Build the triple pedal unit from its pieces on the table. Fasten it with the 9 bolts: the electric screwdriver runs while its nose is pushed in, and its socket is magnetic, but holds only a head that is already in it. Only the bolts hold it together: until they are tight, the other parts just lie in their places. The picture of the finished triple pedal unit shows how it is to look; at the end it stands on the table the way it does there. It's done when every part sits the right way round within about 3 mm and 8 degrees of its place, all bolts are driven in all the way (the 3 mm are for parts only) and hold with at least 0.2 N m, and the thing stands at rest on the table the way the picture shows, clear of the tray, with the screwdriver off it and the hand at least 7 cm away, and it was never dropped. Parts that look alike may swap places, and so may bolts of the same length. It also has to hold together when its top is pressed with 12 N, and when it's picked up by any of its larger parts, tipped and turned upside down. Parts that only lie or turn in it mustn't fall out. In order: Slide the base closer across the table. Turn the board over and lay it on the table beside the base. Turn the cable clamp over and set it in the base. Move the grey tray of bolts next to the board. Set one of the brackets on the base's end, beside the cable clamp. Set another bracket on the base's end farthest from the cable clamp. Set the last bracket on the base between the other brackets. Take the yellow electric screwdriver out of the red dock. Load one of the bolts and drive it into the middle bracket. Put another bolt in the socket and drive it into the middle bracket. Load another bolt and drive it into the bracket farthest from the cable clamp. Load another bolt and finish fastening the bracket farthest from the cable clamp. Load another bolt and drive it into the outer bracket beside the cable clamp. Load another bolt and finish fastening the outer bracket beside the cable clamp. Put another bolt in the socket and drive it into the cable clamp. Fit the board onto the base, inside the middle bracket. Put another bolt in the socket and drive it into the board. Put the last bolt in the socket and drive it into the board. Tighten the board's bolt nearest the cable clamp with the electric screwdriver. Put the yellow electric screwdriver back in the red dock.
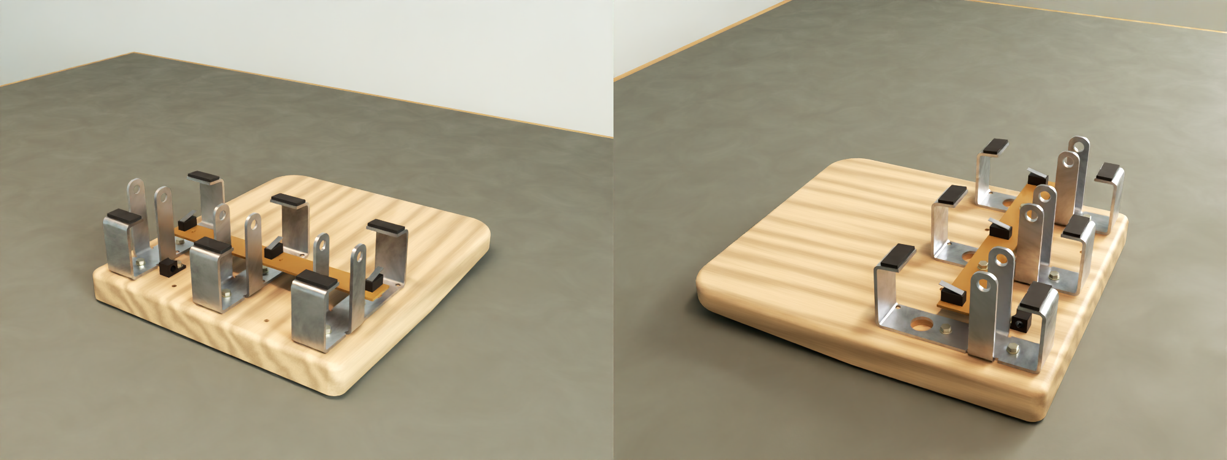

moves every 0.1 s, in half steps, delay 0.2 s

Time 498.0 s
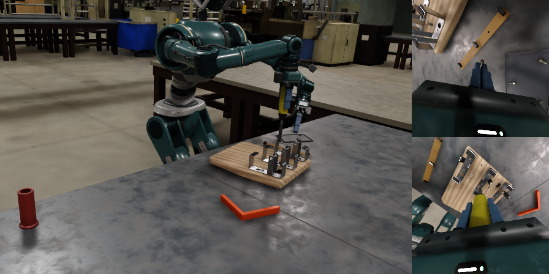C518 R580586594500600500525500403033e509547572 L611632664479584449505553585003e605572763

R559468581 L492472438481452562500
R554470582e564466556 L491474440484456566500
R552468581e557456559 L493470441484460566500
R546474573 L493470441484464568500
R541482562 L492468442486470570500
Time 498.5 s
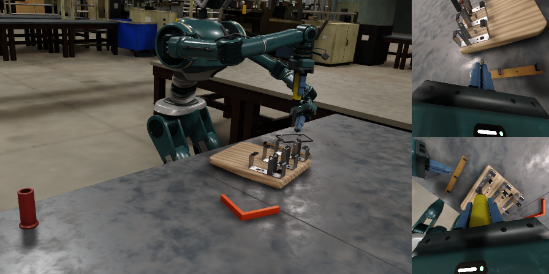C518 R598577618500600500525500403033e529539585 L608624645469555422434546559003e602580758

R528498542 L492476450488476563500
R518504524 L496480459490482553500
R508506510 L496486473493490536500
R503502502 L497492486497494519500
L499496494499498509500
